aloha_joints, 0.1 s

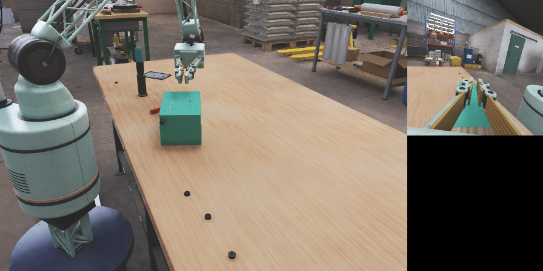R joints 20 47 121 -44 90 -8, 331 -363 195, -90 -41 -14, -41 91 -1, 12. Torso joints 15. Base. Camera -607 -960 538, 78 43 -46, 48 -88 0
[0.355, 0.818, 2.118, -0.775, 1.575, -0.137, 0.07, 0.015, 0.000, 0.000, 0.000]

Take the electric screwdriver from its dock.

[0.332, 0.723, 2.091, -0.658, 1.536, -0.198, 0.07, 0.015, 0.000, 0.000, 0.000]
